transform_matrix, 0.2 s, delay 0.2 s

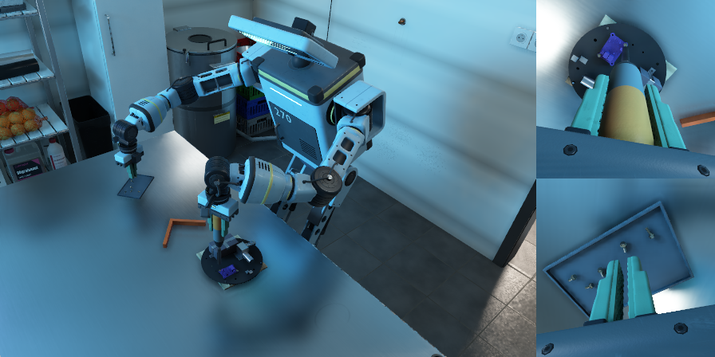R 610 -383 46, 0 0 -100, -92 -39 0, 7. L 607 237 212, 1 0 -100, 34 -94 0, 34. Base. Camera 1127 1029 1113, -53 -60 -60, -77 64 5
right matrix: 0.394 -0.919 0.001 0.610 -0.919 -0.394 -0.002 -0.383 0.002 0.000 -1.000 0.046; gripper: 0.007
left matrix: 0.942 0.337 0.006 0.607 0.337 -0.942 0.003 0.237 0.006 0.000 -1.000 0.212; gripper: 0.034
base: 0.000 0.000 0.000

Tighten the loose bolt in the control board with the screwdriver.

right matrix: 0.394 -0.919 0.001 0.610 -0.919 -0.394 -0.002 -0.383 0.002 -0.001 -1.000 0.046; gripper: 0.008
left matrix: 0.942 0.337 0.006 0.607 0.337 -0.942 0.002 0.236 0.006 0.000 -1.000 0.197; gripper: 0.000
